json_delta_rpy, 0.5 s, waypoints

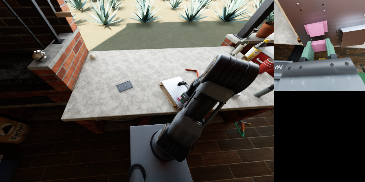R 356 -252 72, 1 0 -100, 25 -97 0, 36. Base. Head -4 54. Camera 13 161 716, 59 -4 -81, -7 -100 0

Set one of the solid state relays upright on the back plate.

{"arm": {"position": {"x": -2.7, "y": 0.5, "z": -12.8}, "grip": 0.01}, "head": {"pan": -0.1, "tilt": 0.0}}
